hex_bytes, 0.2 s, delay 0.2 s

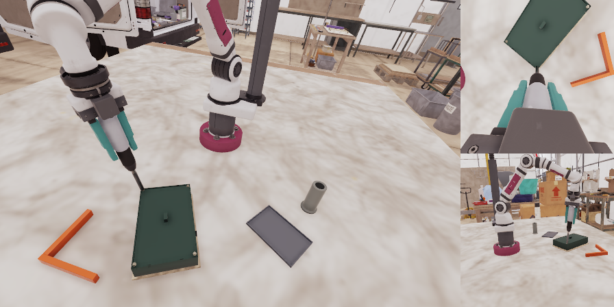R -206 305 370, 14 99 6, -68 14 -72, 34. Camera 1258, 6 62 78, 99 -10 0

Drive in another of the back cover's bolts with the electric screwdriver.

8077E7806800800800FFD
